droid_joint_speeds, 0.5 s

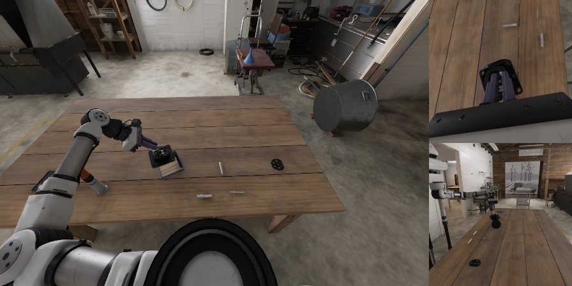R joints -85 78 81 89 66 86 -107, 698 238 973, 16 -59 -79, -97 -24 -2, 9. Torso joints 690. Base. Camera 248 -4 1480, 67 -3 -75, -5 -100 0

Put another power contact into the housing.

[0.35, 0.14, 0.03, -0.15, 0.08, 0.40, 0.69, 0.88, 0.000, 0.000, 0.000, 0.000]
